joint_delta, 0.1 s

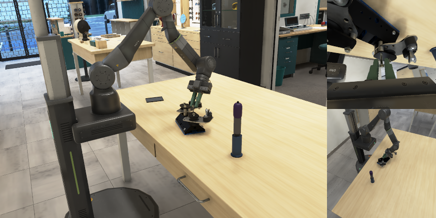R joints 9 54 88 -25 72 -25, 447 -211 125, -55 -32 -77, 50 -86 0, 13. Torso joints 480. Base. Camera -254 -1373 619, 39 85 -35, 90 -44 -7

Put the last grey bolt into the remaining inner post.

R498499501501499501487
